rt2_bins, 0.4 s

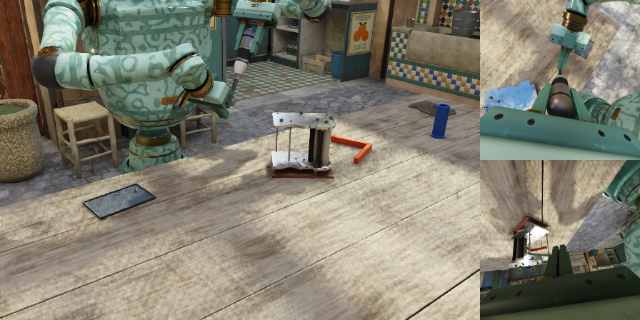R 473 -11 184, -25 64 -72, -93 -37 0, 2. L 433 89 329, 21 -50 -84, -91 -41 2, 35. Base. Camera 1385 -598 553, -74 52 -42, 57 82 0

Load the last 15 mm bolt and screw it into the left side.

0 127 131 130 128 128 128 255 128 128 128 128 128 128 254 128 128 128
